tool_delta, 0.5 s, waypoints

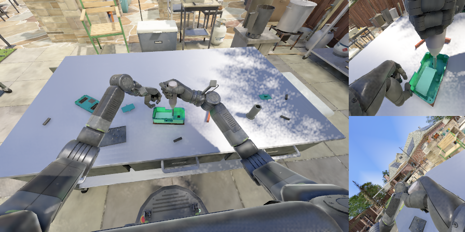R -58 354 380, -88 -9 -47, -44 -20 87, 0, tips 36 64 103, 20 35 75, 5 32 74, -9 28 71, -21 27 68. L -96 525 458, 19 97 -16, -62 -1 -79, 1, tips 18 -35 106, 18 -60 108, 6 -44 72, -10 -41 65, -21 -39 58. Base. Head -7 50. Camera 590, 1 80 59, 100 -1 0

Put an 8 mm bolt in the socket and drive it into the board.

R492498500500499500500t498510494i501507478m500511479r498512478l498513479 L500500500500500500501t500501500i500501500m500500501r500500500l500500500 B500500500
